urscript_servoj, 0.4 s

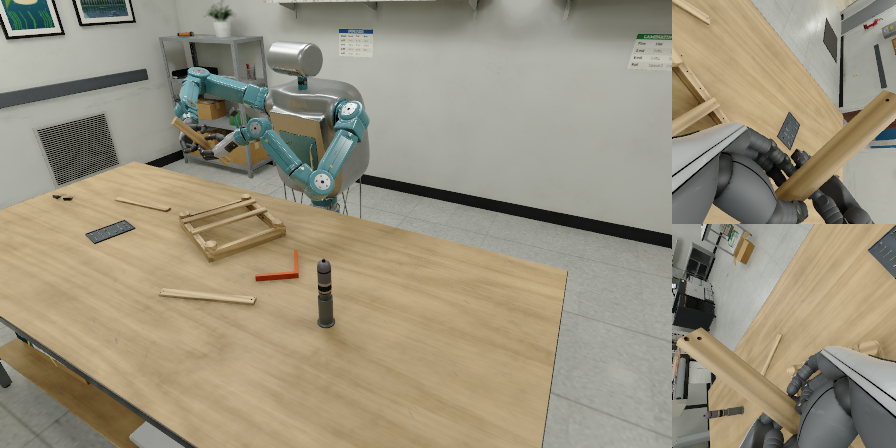R joints -42 119 51 117 146 -17 81, 518 -111 328, 0 100 0, 71 0 -71, 27, tips 16 17 106, 17 76 108, 7 43 74. L joints 61 9 -44 116 41 -73 142, 502 -115 310, 7 -100 -1, -71 -6 70, 25, tips 15 -27 125, 24 -67 125, 7 -67 125. Torso joints 229. Base. Camera 1301 1136 761, -67 -55 -49, -63 78 -2
servoj([-0.7370, 2.0753, 0.8842, 2.0486, 2.5470, -0.3033, 1.4072]) # right
rq_move(183) # right
set_thumb([0.016, 0.017, 0.106]) # right
set_index([0.017, 0.076, 0.108]) # right
set_middle([0.007, 0.043, 0.074]) # right
servoj([1.0716, 0.1642, -0.7760, 2.0303, 0.7154, -1.2668, 2.4840]) # left
rq_move(189) # left
set_thumb([0.015, -0.027, 0.125]) # left
set_index([0.024, -0.067, 0.125]) # left
set_middle([0.007, -0.067, 0.125]) # left
set_torso([0.229])
set_base([0.000, 0.000, 0.0000])

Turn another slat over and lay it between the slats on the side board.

servoj([-0.7515, 2.0061, 0.9059, 2.0254, 2.5536, -0.3804, 1.3587]) # right
rq_move(227) # left
set_thumb([0.016, -0.035, 0.123]) # left
set_index([0.024, -0.064, 0.124]) # left
set_middle([0.007, -0.063, 0.124]) # left
set_base([0.000, 0.000, 0.0001])
